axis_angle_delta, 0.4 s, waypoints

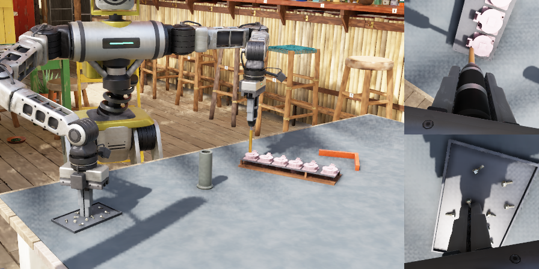R 500 -196 15, 0 0 -100, 59 81 0, 2. L 276 384 164, -1 0 -100, 70 -71 -1, 30. Base. Camera 1734 -404 589, -88 37 -29, 38 92 2

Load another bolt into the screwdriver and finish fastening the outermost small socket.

right position: 0.0 0.0 0.0; rotation: 0.41 -0.67 -0.62 0.1; gripper: 0.0
left position: -0.1 0.1 -0.2; rotation: -0.42 -0.90 0.08 0.4; gripper: 0.0
base: 0.0 0.0 0.0
